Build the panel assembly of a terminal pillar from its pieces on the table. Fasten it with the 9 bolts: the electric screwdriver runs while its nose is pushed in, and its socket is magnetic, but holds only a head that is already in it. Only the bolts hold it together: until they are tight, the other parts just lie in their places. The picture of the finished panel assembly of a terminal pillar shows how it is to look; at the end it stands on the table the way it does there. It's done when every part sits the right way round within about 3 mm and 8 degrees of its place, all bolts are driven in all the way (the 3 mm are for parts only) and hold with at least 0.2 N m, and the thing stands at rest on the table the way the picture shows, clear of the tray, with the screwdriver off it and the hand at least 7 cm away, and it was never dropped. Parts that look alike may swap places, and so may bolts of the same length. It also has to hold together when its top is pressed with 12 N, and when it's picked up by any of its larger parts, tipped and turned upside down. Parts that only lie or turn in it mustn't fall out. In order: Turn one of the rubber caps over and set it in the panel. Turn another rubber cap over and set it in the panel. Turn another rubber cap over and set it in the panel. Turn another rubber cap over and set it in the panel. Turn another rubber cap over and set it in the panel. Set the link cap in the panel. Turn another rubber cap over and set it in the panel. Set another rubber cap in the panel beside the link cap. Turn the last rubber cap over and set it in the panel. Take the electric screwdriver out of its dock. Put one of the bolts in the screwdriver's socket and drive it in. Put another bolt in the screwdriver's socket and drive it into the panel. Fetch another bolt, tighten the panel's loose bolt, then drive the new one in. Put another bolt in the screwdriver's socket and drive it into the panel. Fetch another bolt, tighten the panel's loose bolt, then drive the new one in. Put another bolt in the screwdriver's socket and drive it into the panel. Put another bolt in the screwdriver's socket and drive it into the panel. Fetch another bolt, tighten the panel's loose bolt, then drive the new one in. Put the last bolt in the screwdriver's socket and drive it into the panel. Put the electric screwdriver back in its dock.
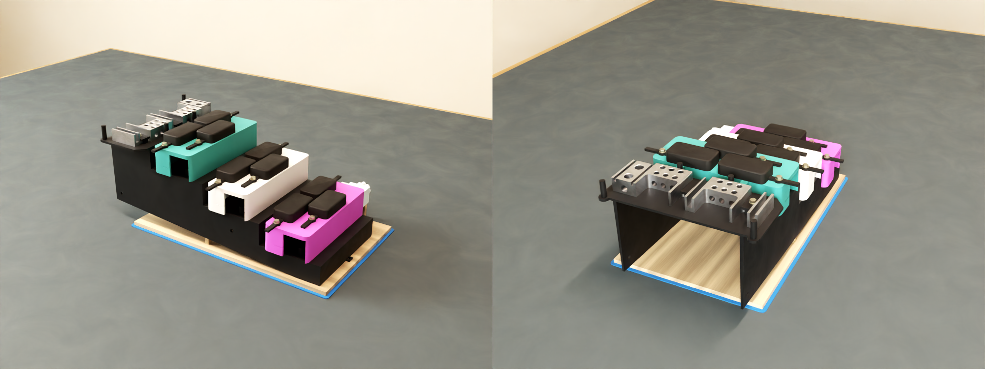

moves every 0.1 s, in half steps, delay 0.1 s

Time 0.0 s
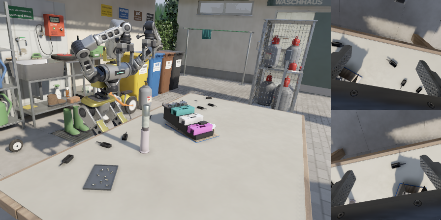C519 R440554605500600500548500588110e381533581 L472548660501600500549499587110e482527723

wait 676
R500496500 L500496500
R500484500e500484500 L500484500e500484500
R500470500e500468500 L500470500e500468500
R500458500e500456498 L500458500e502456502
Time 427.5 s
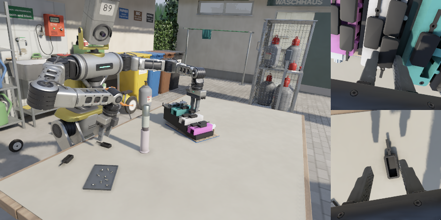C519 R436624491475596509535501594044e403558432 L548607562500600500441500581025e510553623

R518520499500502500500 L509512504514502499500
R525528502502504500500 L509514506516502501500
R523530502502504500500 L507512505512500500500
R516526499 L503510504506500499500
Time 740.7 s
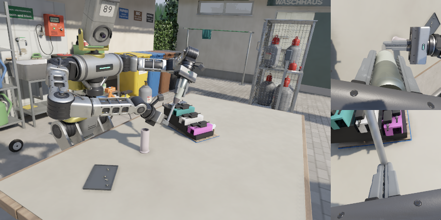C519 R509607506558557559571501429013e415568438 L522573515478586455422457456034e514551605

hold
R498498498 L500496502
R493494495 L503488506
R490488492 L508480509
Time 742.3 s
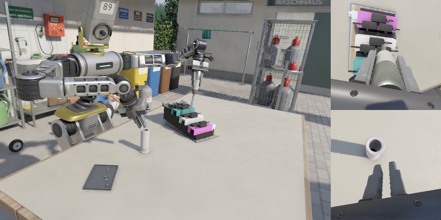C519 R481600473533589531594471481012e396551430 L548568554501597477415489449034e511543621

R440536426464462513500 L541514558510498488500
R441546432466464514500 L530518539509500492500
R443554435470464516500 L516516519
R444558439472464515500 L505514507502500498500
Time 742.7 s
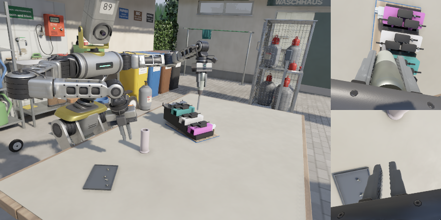C519 R468608457518597514597480515012e389551429 L556572565508598484415499448034e509544626

R449558442476468515500
R454556449479472516500
R464550458482476513500 L500498498
R472542467488482510500
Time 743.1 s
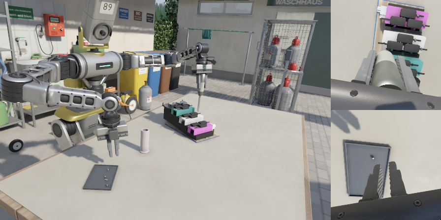C519 R457621445505600500591495540012e385553429 L556574566509598484415499448034e509545627

R482530481493490505500
R492520491
hold
R500502498500500500500
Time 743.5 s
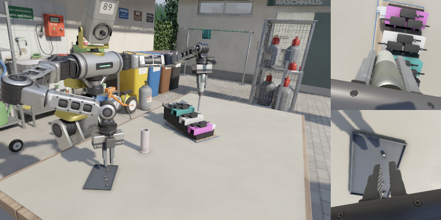C519 R454627441502600496589500546012e384554429 L556574566509598484415499448034e509545627

hold
hold
hold
hold
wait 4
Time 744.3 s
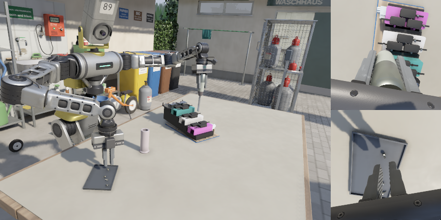C519 R454627441502600496589500546012e384555429 L556574566509598484415499448034e509545627

hold
hold
hold
hold
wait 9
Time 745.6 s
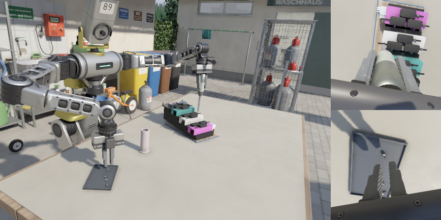C519 R454627441502600496589500546012e384555429 L556574566509598484415499448034e509545627

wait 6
R500504502 L500500498
R500510502500498500500 L499502496
R500518500 L499504494
R500524498500498500500 L501504496
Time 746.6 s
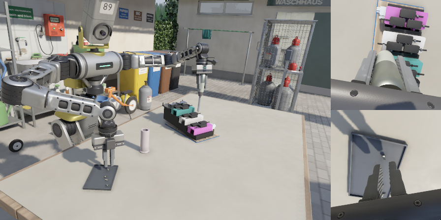C519 R454628441502600496588500547012e385555429 L556574565509598484415499448034e509545627

R500524498
R500518500500498500500 L500500500
R500512500
R500510500 L500500500
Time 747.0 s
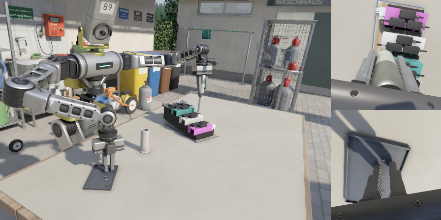C519 R454633441502600496588500548012e386557429 L556575564509598484415499448034e509545626

R500508500 L500500500
R500506500 L502502500
R500504500
L500504500
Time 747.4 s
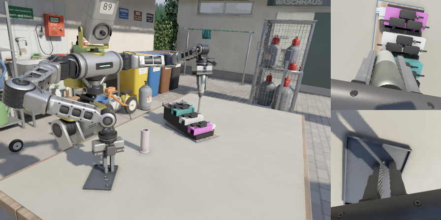C519 R454634441502600496588500548012e386557429 L556575564509598484415499448034e509545626

L500506500
hold
hold
hold
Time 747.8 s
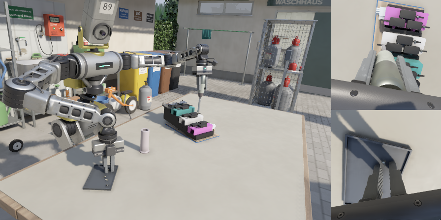C519 R454634441502600496588500548012e386557429 L556575565509598484415499448034e509545626

hold
hold
hold
hold
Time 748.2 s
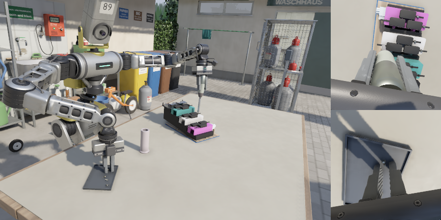C519 R454634441502600496588500548012e386557429 L556575565509598484415499448034e509545626

hold
hold
hold
hold
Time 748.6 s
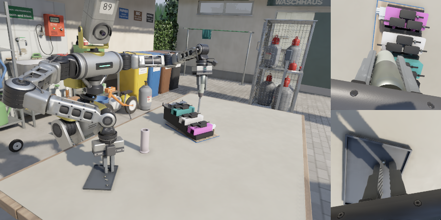C519 R454634441502600496588500548012e386557429 L556575565509598484415499448034e509545626

hold
hold
hold
hold
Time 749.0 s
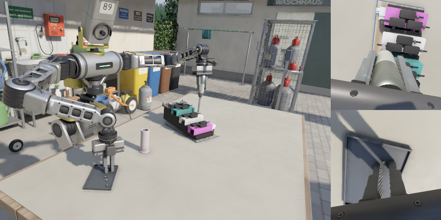C519 R454634441502600496588500548012e386557429 L556575565509598484415499448034e509545626

L502502502
R500504500500498502500 L500496502
L500494502
R500504500500498500500
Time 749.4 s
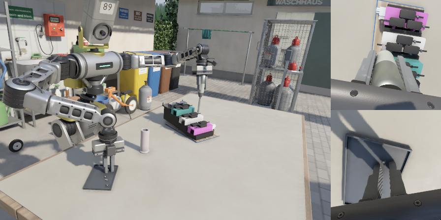C519 R454634441501600496587501549012e386557429 L556575565509598484415499448034e509545626

R500504500500498500495
hold
L502500500
hold
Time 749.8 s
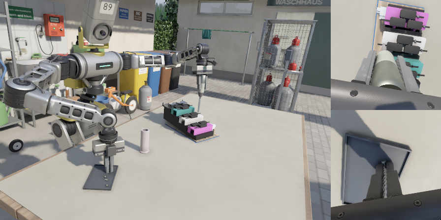C519 R454634441501600496587501550005e386557429 L557575565509598484415499448034e509545626

L500500498
L500502498
L500504498
R498502500
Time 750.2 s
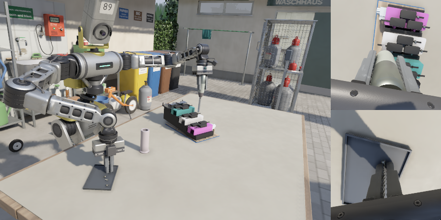C519 R454634441502600496587501550005e386557429 L557575565509598484415499448034e509545626

R496500503
R495500505
R495502507
R495502507
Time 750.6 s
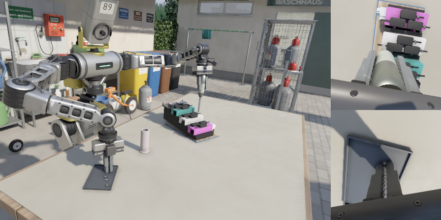C519 R454634442502600496587501550005e386557429 L557575565509598485415500448034e509545626

R495502505500500500500
R496504503
hold
hold
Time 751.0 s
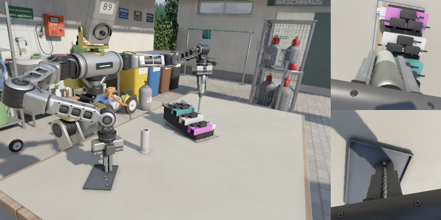C519 R453634442502600496587501550005e385557429 L557575565509598485415500448034e509545626

R500504500500500500495
hold
hold
hold
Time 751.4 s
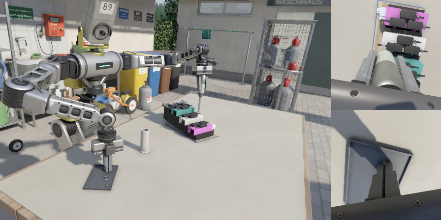C519 R453634442502600495587500550001e385557429 L557575565509598485415500448034e509545626

hold
hold
hold
hold
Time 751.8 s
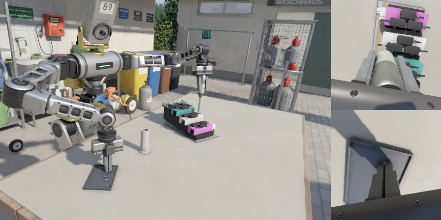C519 R453634442502600496587500550001e385557429 L557575565509598485415500448034e509545626

hold
hold
hold
hold
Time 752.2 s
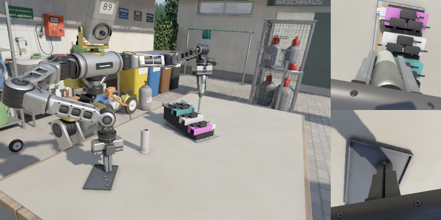C519 R453634442502600496587500550001e385557429 L557575565509598485415500448034e509545626

hold
hold
hold
hold
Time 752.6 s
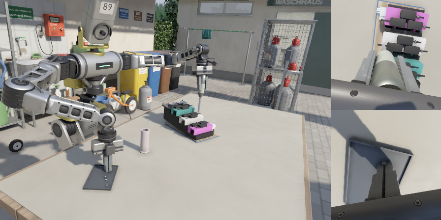C519 R453634442502600496587500550001e385557429 L557575565509598485415500448034e509545626

hold
hold
R502498500 L500498500
R505488503502502500500 L500494500
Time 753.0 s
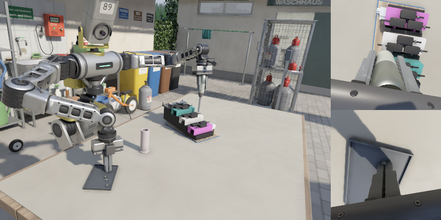C519 R453634442502600496587501550001e385557429 L557575565509598485415500448034e509545626

R512470512505508495500
R518456521507514493500
R528444533512520490500 L498498500
R539438546518526487500 L498500500
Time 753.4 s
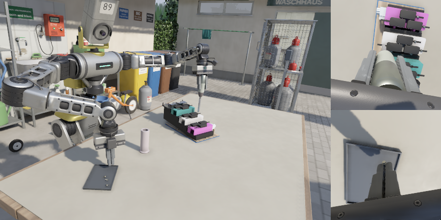C519 R456627446506600500590495543001e385556429 L557575565509598484415499448034e509545626

R549436554522532486500
R556438561526534485500 L500500500
R559444566530536484500e525490502 L500504500
R559450568532538486500 L500504500
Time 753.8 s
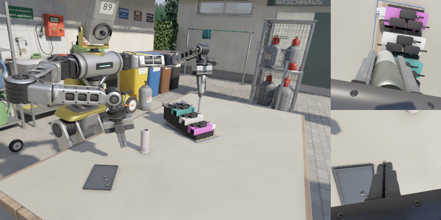C519 R467613459518597514596480517001e388554429 L556575565509598484415499448034e509545626

R559456568534538488500 L500502500
R559464568536538487500
R562472572539538489500
R565480578539536491500
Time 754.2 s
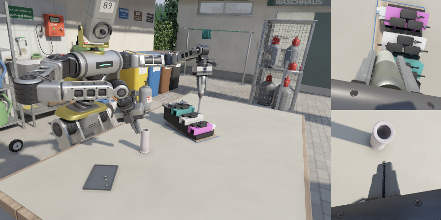C519 R481604474533589531594471482001e394554430 L557576565509598484415499448034e509545627

R567488579542536494500e545518510 L500498500
R567494577544534494500
R567504575546532496500
R564512574546530498500
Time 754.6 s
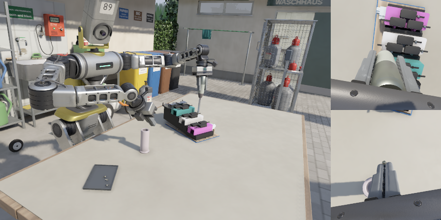C519 R496602491547575547584479450001e404559432 L557576565509598484415499448034e509546627

R557518565540526499500
R547520555535520500500
R533516537524514500500
R520512521516510499500
